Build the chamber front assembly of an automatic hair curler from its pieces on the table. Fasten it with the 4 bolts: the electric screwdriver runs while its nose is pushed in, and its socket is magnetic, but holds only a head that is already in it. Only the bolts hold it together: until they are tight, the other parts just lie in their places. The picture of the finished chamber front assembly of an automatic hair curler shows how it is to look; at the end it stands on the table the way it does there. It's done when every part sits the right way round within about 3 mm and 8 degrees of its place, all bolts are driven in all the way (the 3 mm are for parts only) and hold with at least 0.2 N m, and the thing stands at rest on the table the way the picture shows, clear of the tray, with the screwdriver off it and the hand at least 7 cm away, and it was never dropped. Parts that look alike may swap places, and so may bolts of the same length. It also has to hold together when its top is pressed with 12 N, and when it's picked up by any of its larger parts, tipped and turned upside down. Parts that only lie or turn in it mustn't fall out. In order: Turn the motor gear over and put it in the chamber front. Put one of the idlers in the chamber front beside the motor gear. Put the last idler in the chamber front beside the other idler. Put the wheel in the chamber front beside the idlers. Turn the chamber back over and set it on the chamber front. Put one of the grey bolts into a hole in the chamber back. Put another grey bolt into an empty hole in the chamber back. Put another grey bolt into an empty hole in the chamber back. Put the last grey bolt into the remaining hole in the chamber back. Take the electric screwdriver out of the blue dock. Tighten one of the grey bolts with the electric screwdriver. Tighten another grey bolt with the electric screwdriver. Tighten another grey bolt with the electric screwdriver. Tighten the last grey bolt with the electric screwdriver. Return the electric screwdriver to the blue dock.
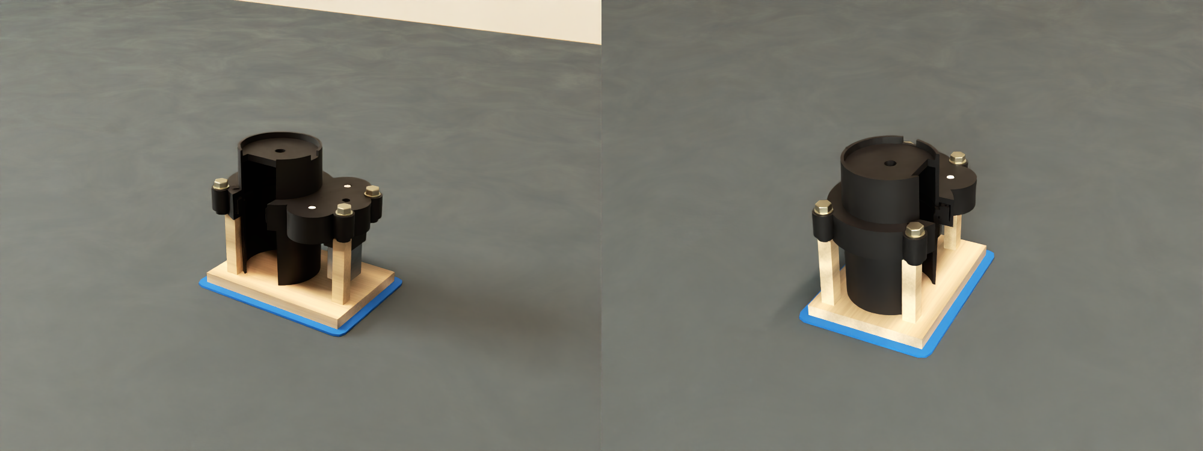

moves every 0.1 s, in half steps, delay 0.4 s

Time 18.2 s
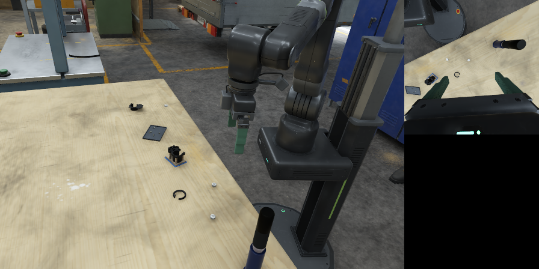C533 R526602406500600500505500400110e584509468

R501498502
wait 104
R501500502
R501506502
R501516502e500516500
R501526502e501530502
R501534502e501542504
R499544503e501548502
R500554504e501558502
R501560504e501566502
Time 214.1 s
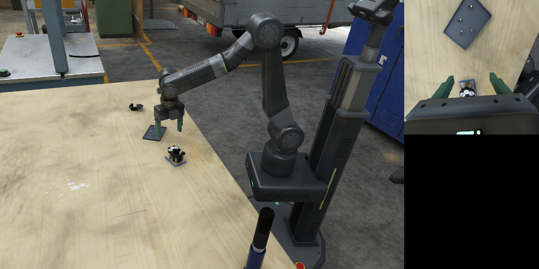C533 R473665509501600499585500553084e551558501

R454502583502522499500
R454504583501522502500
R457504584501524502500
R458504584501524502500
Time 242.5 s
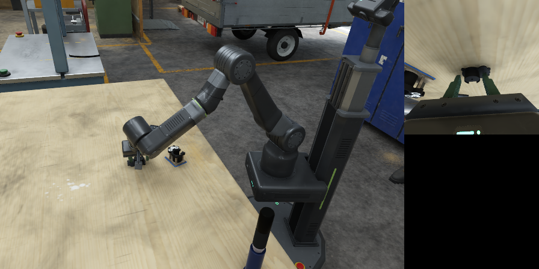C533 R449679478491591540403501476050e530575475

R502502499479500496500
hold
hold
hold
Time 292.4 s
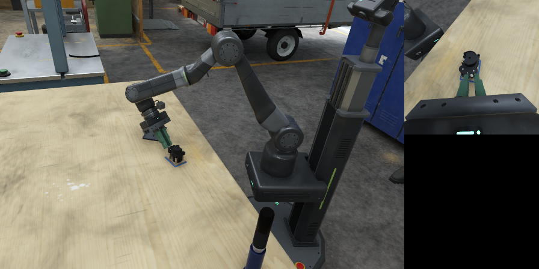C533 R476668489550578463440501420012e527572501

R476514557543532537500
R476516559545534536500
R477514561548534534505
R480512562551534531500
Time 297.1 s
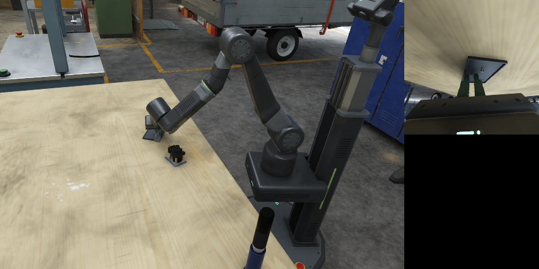C533 R463679530492579561401500487010e532569494

R501504502
R502504499
R502498499
hold
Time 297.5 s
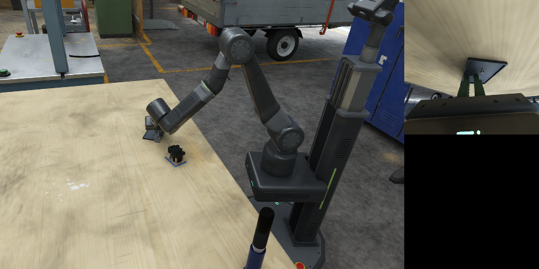C533 R462680530492579561401500487010e532569494

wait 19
R503498501500500500490
hold
hold
hold
hold
hold
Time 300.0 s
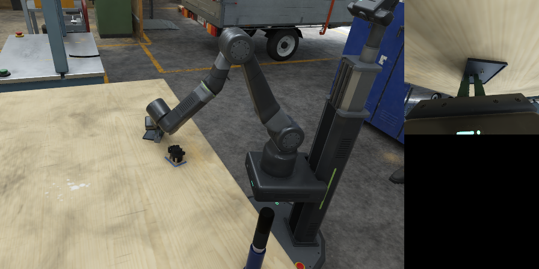C533 R462680530492579561401500487010e532569494

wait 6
R502496499
R502480499
R505464496496500500500
R511458480480496497500
R518460465464492495500
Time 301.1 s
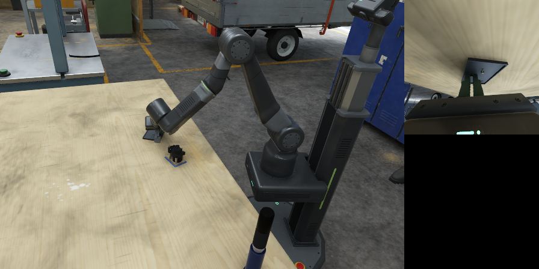C533 R463680530492579561401500487006e532569494

R525470451449490491500
R531480442439488488500
R531486438436488485500
R530488436435486483500
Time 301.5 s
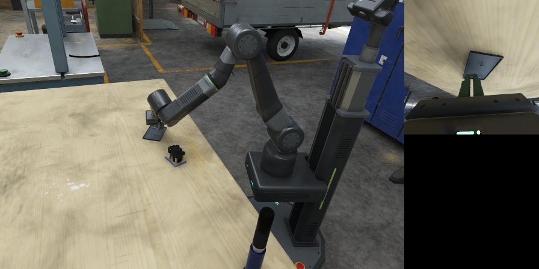C533 R465671526492587549401500484006e541563496

R532488435437486482500
R537486436436486481500
R537484436435486479500
R534484441437486478500
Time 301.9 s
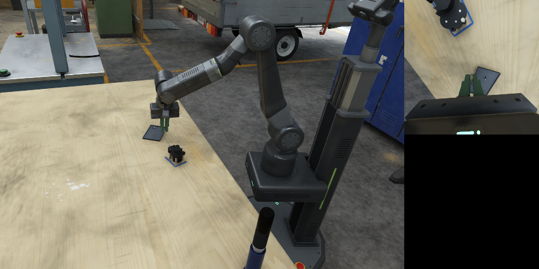C533 R471668512500600503403501474006e548559501

R530490451449488480500
R524500462461492483500
R515514479477496490500
R509520494491498495500
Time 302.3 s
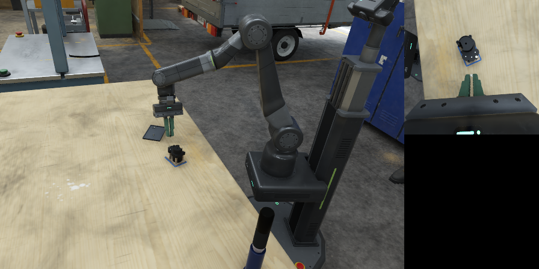C533 R479665498516590459407500464006e545560506

R504512500
hold
R502500499500500500500
R502500499
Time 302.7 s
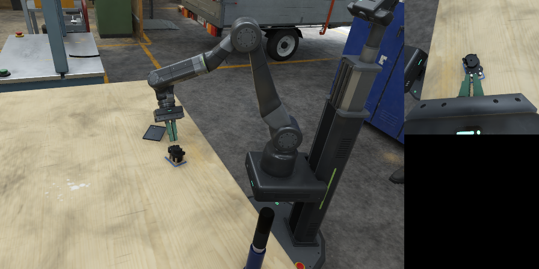C533 R482667493525578443408500460006e539563508

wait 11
R500502500
R497506499
R497506497
R501504497
R504502499
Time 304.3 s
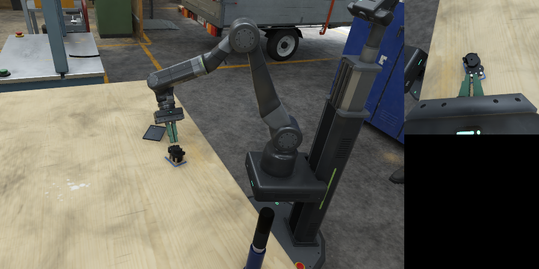C533 R482668493525578443408500460006e539564508

R502502499
R500502500
R502502499
R502502499
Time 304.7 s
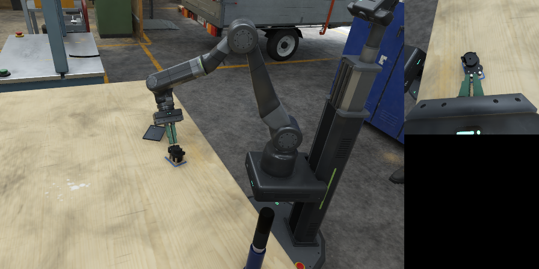C533 R481669492525578443408500460006e538564508

R502502499
R502504499
hold
R502502499
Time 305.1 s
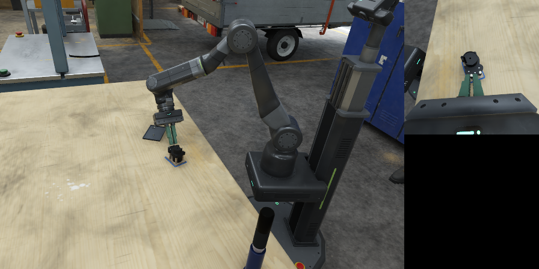C533 R481670492525578443408500460006e537565508

R502504499
R502506499
R502498499
hold
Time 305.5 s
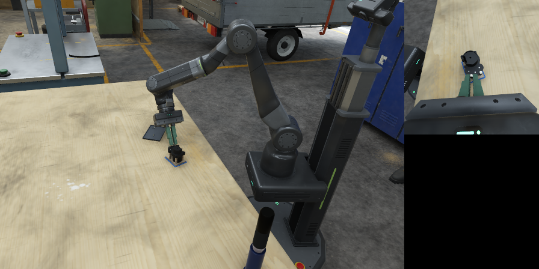C533 R481670493525578443408500460006e537565508

hold
hold
hold
hold
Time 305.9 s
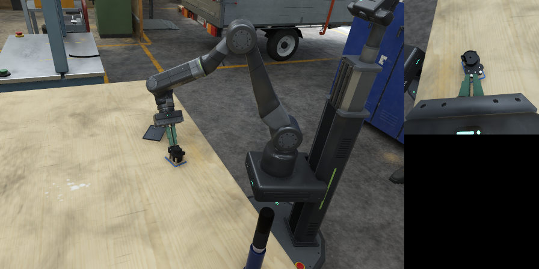C533 R481670493525578443408500460006e537565508

hold
hold
R502500499500500500514
R502500499500500500506
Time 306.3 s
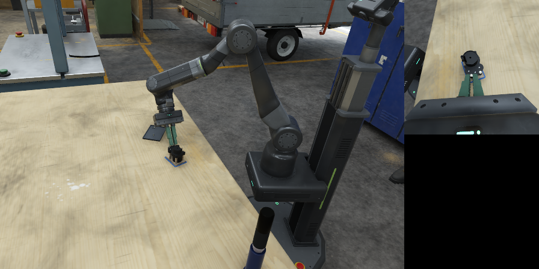C533 R481670493525578443408500460006e537565508

hold
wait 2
R502498499
hold
hold
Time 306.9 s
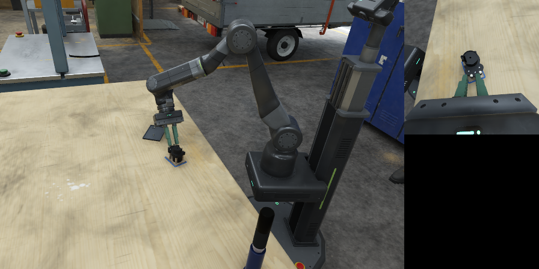C533 R481671492525578443408500460020e537565508

hold
hold
hold
hold
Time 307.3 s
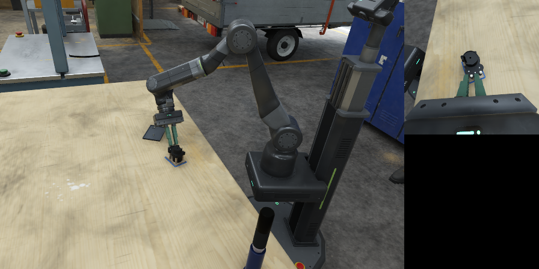C533 R481671492525578443408500460012e537565508

hold
hold
hold
hold
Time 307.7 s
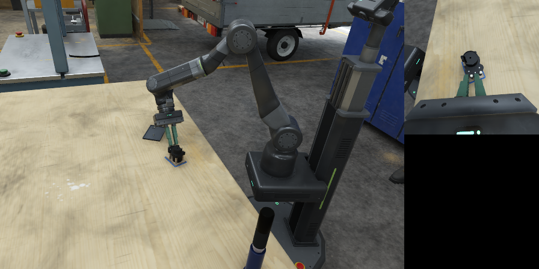C533 R481670492525578443408500460012e537565508

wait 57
R500488500
R499470503500498500500
R495464515509488505500
R489472532522476511500
R483486548531464518500
